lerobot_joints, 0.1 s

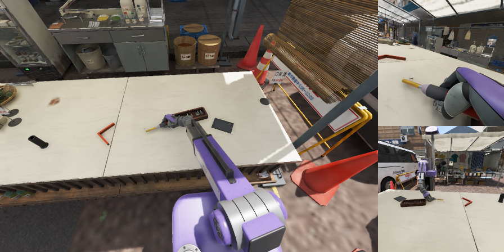R joints -12 64 136 75 -37 -61, 680 292 790, -1 58 -82, 86 42 28, 12, tips 14 33 121, 20 64 123, 4 56 122, -12 56 120, -27 58 108. Torso joints 683. Base. Head -5 54. Camera 29 165 1653, 58 -5 -81, -9 -100 0
{"j1.pos": -12.4, "j2.pos": 64.3, "j3.pos": 136.1, "j4.pos": 75.1, "j5.pos": -37.2, "j6.pos": -60.7, "grip.pos": 12, "thumb_x.pos": 14.4, "thumb_y.pos": 32.9, "thumb_z.pos": 121.4, "index_x.pos": 20.2, "index_y.pos": 63.5, "index_z.pos": 122.9, "middle_x.pos": 4.2, "middle_y.pos": 55.5, "middle_z.pos": 121.6, "ring_x.pos": -12.4, "ring_y.pos": 55.7, "ring_z.pos": 119.8, "little_x.pos": -27.5, "little_y.pos": 57.8, "little_z.pos": 107.6, "t1.pos": 682.9, "forward.pos": 0.0, "left.pos": 0.0, "turn_left.pos": 0.0, "pan.pos": -5.0, "tilt.pos": 54.0}

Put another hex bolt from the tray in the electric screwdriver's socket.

{"j1.pos": -12.4, "j2.pos": 64.0, "j3.pos": 137.3, "j4.pos": 75.4, "j5.pos": -37.1, "j6.pos": -61.1, "grip.pos": 0, "thumb_x.pos": 16.4, "thumb_y.pos": 38.9, "thumb_z.pos": 119.4, "index_x.pos": 20.3, "index_y.pos": 60.5, "index_z.pos": 121.8, "middle_x.pos": 4.1, "middle_y.pos": 56.0, "middle_z.pos": 121.6, "ring_x.pos": -12.4, "ring_y.pos": 56.3, "ring_z.pos": 119.8, "little_x.pos": -27.5, "little_y.pos": 58.1, "little_z.pos": 107.7, "t1.pos": 683.0, "forward.pos": 0.0, "left.pos": -0.1, "turn_left.pos": 0.0, "pan.pos": -5.1, "tilt.pos": 54.0}
